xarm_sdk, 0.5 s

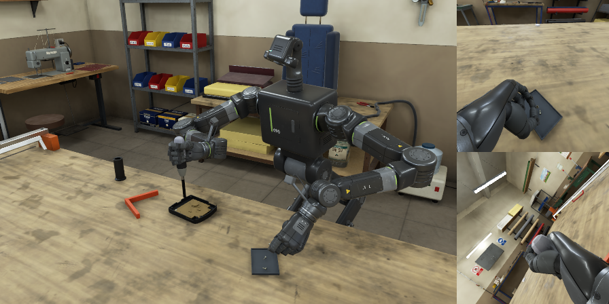R 628 -15 269, 77 62 15, 61 -79 11, 0, tips 36 65 102, 20 37 70, 6 35 70, -9 30 67, -21 29 65. L 542 328 48, 17 -55 -82, -91 -41 9, 0, tips 19 -39 106, 20 -51 108, 6 -45 63, -10 -43 56, -22 -42 51. Base. Camera 1239 922 734, -62 -69 -39, -74 67 -2
right.set_servo_cartesian([627.5, -14.8, 269.3, 35.2, -79.5, -177.1])
right.set_gripper_position(0)
right.move_thumb(36.2, 65.2, 101.9)
right.move_index(19.9, 36.9, 69.6)
right.move_middle(5.5, 35.4, 69.9)
right.move_ring(-9.0, 30.5, 66.8)
right.move_little(-20.8, 28.7, 65.4)
left.set_servo_cartesian([541.9, 327.5, 48.3, 173.8, -34.8, -62.2])
left.set_gripper_position(0)
left.move_thumb(18.8, -39.1, 106.5)
left.move_index(19.9, -51.5, 108.1)
left.move_middle(6.1, -44.7, 63.0)
left.move_ring(-9.9, -42.9, 56.1)
left.move_little(-21.6, -41.8, 51.2)
base.move(0.0, 0.0, 0.0)

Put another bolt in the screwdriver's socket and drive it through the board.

right.set_servo_cartesian([609.8, 21.1, 270.7, 6.0, -74.6, -140.0])
right.move_thumb(34.7, 72.4, 97.5)
right.move_index(21.8, 45.0, 53.7)
right.move_middle(5.4, 42.3, 55.8)
right.move_ring(-10.1, 41.9, 49.3)
right.move_little(-21.9, 40.7, 46.5)
left.set_servo_cartesian([533.4, 304.6, 58.5, 166.0, -44.8, -68.6])
left.move_thumb(19.0, -46.0, 102.5)
left.move_index(20.6, -46.2, 105.1)
left.move_middle(6.1, -44.2, 63.4)
left.move_ring(-10.0, -43.1, 55.7)
left.move_little(-21.2, -41.6, 51.6)
base.move(0.0, -0.1, 0.0)
